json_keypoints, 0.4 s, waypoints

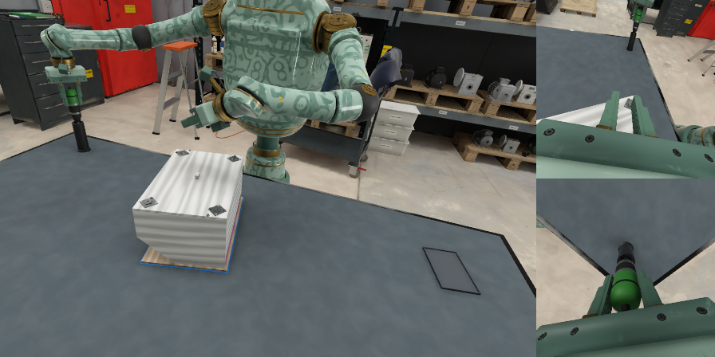R 485 -551 194, 0 0 -100, 96 -28 0, 34. L 504 49 288, 0 -87 -50, -100 0 0, 20. Base. Camera 1044 589 574, -76 -41 -51, -52 85 10
{"right": {"points": [485.5, -550.9, 313.9, 459.2, -543.5, 193.9, 511.4, -558.7, 193.9]}, "left": {"points": [504.3, 152.5, 348.0, 484.4, 48.7, 287.9, 524.1, 48.6, 287.9]}, "base": [0.0, 0.0, 0.000]}

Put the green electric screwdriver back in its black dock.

{"right": {"points": [485.8, -550.5, 301.7, 463.8, -545.0, 181.8, 506.9, -557.5, 181.7]}, "left": {"points": [504.2, 153.1, 347.8, 484.3, 49.1, 287.9, 524.0, 49.1, 287.9]}, "base": [0.0, -0.5, 0.000]}
